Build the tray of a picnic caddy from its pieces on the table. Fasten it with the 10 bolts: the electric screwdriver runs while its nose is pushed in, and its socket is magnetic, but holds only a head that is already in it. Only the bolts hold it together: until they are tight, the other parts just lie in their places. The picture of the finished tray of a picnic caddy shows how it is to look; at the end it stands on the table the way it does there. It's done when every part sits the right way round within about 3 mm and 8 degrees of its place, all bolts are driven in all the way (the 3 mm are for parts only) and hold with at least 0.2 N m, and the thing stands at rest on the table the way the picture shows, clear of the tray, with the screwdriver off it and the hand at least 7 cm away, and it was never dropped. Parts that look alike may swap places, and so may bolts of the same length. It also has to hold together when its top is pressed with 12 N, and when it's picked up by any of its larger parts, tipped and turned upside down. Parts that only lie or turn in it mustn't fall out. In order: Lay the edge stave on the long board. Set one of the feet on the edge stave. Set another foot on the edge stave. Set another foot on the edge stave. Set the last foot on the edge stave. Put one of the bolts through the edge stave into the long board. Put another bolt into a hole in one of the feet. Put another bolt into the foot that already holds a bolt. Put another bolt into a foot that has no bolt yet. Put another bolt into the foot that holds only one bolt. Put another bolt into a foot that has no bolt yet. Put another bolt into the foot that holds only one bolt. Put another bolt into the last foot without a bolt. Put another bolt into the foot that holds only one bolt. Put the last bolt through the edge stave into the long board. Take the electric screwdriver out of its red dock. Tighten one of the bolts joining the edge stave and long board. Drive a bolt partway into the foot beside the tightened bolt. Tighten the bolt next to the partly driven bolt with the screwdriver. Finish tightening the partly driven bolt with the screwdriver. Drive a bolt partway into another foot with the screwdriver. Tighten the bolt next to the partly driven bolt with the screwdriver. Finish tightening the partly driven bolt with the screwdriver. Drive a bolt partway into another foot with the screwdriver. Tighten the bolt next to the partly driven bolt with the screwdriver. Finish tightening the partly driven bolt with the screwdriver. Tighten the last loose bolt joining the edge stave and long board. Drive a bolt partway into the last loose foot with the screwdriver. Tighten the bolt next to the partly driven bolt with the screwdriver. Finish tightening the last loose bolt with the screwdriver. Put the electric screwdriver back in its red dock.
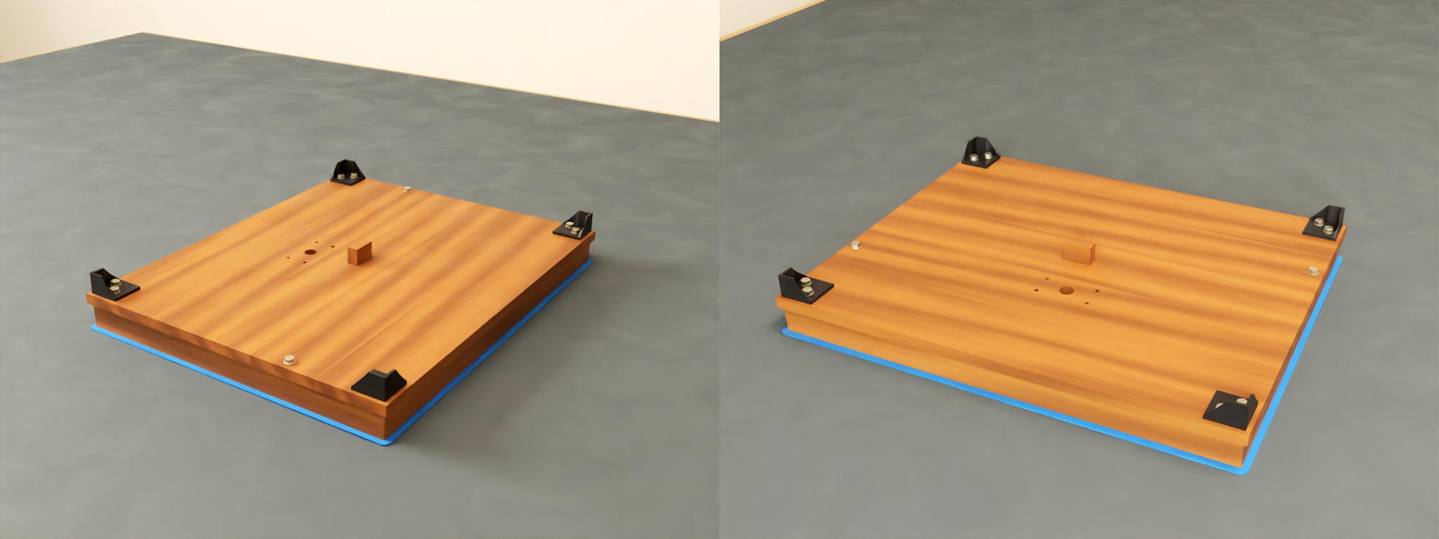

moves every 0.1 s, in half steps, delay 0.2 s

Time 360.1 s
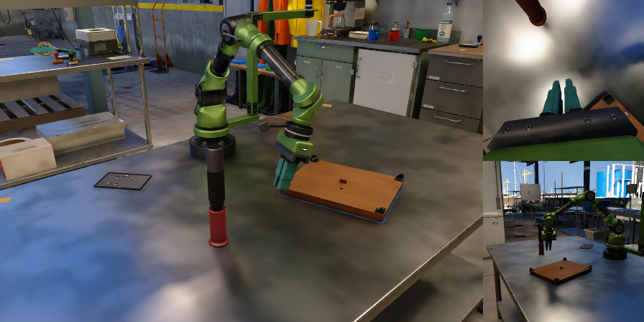C524 R521612463473596490470502595011e497523526

R400494522501542496500
R401496524501542496500
R401496526501542496500
R401496526499542496500
R401496526499542496500
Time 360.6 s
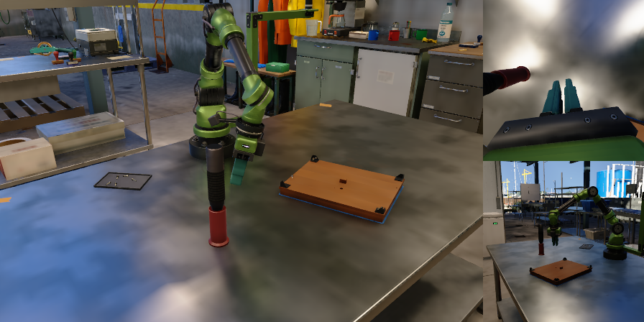C524 R493611469476597501510502599011e485516531

R401498528499542494500
R402498531499544494500
R405498533497544496500
R407500535497544496500
R407502537497546496500
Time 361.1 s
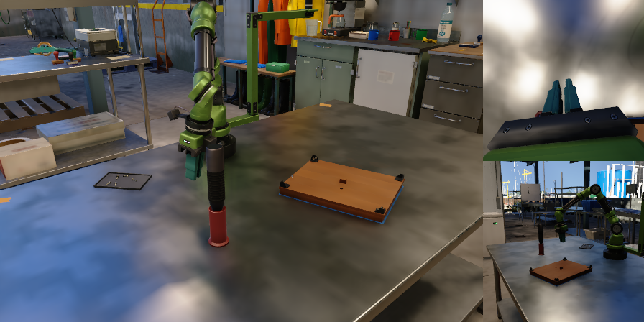C524 R463610477484598509554501584011e473511538

R409502536497548496500
R412502538497548496500
R412500540495548497500
R414502541495550497500e481500506
R416504541495552497500e489502498
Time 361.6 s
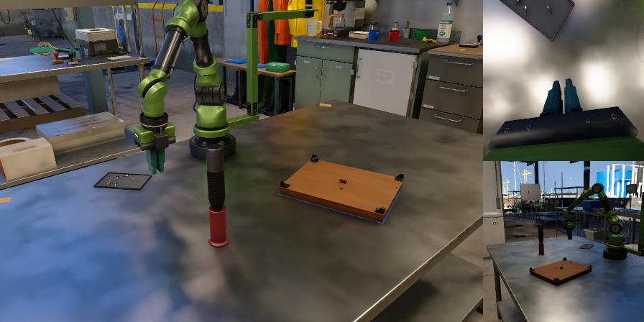C524 R437610488493599511585500552011e465510541

R420504540494552499500
R423504542494554499500e488506492
R427506543494556499500
R430508540494556501500e489510484
R434510539494558501500e493514477
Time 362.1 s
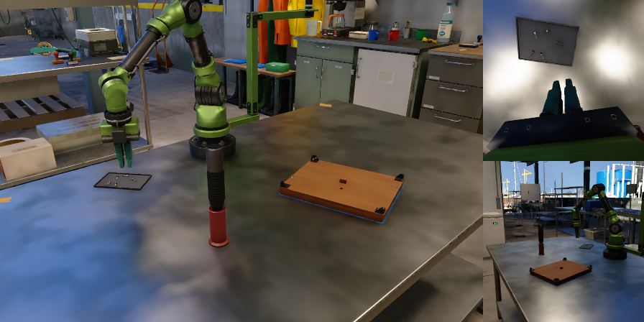C524 R415611500500600507600500504011e461511540

R446512535492558502500
R456516533494556503500
R469520527496546503500e493512483
R483526516496530503500e499516474
R493528507498518500500
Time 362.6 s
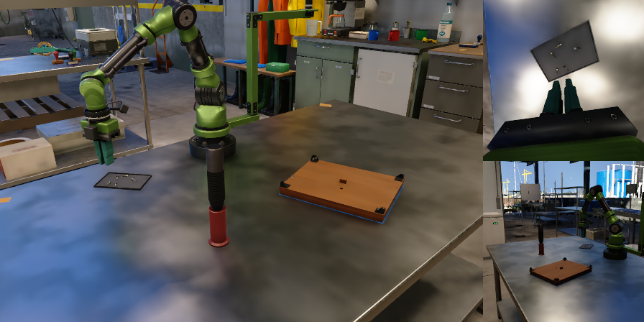C524 R399615510500600501587500451011e458515535

R498518502
R500508500
hold
hold
hold
